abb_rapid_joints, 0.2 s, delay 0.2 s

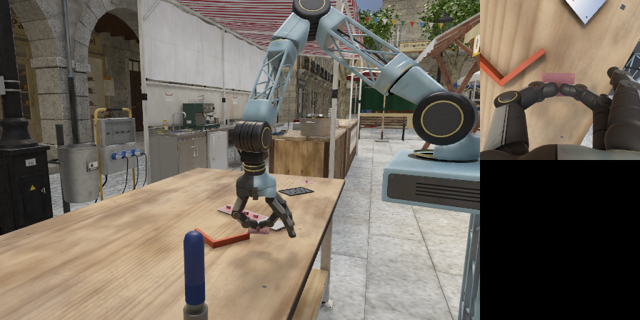R joints 8 48 47 126 -69 48 -115, 503 209 827, 2 -20 -98, -90 -43 6, 0, tips 0 -15 158, 30 95 176, 0 9 160, -30 94 176. Torso joints 506. Base. Camera 82 1012 1177, 51 -84 -16, -86 -52 0
MoveAbsJ [8.2,47.9,47.2,126.4,-68.5,48.0,-115.1], vmax, fine, tool0;
g_MoveTo 0.3;
Set_thumb [0.0,-14.8,158.4];
Set_index [30.3,94.9,176.3];
Set_middle [0.0,8.8,160.4];
Set_ring [-30.3,94.4,176.3];
Set_torso [505.6];
Set_base [0.0,0.0,0.0];

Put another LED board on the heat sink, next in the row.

MoveAbsJ [18.3,45.5,46.0,131.6,-80.6,42.9,-139.0], vmax, fine, tool0;
g_MoveTo 0.5;
Set_thumb [0.0,-7.8,154.2];
Set_index [30.3,95.4,175.9];
Set_middle [0.0,-0.9,155.1];
Set_ring [-30.3,94.5,176.3];
Set_base [-0.1,0.0,0.0];
